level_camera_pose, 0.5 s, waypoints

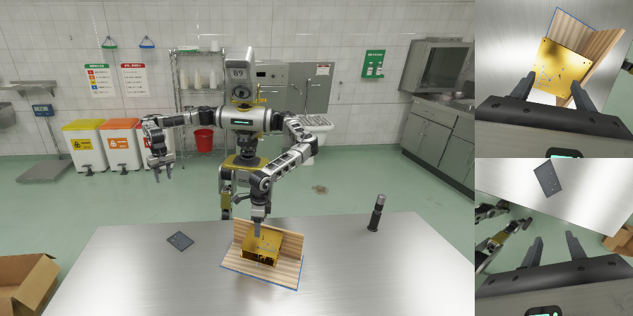R -348 600 1007, 0 100 0, -81 0 -59, 45. L 77 671 755, 0 100 0, 16 0 99, 70. Base. Camera 1650, 0 44 90, 100 0 0
R413650502500600500419500441045 L519668439500600500516500599070 B500500500

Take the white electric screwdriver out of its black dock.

L528666440501600500515500599067
